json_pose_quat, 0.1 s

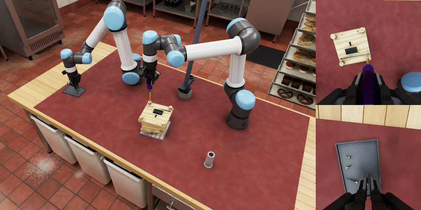R 391 -712 42, 0 1 -100, -100 -10 0, 6. L 330 -97 311, 0 -1 -100, 0 -100 1, 30. Camera 1221 484 1143, -62 -36 -70, -52 86 2
{"right": {"position": [0.391, -0.712, 0.042], "rotation": [0.002, -0.740, 0.673, 0.004], "gripper": 0.006}, "left": {"position": [0.330, -0.097, 0.311], "rotation": [0.006, 1.000, 0.000, 0.002], "gripper": 0.030}}

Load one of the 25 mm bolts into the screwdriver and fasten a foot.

{"right": {"gripper": 0.008}, "left": {"position": [0.330, -0.097, 0.307], "rotation": [0.007, 1.000, 0.000, 0.002], "gripper": 0.020}}
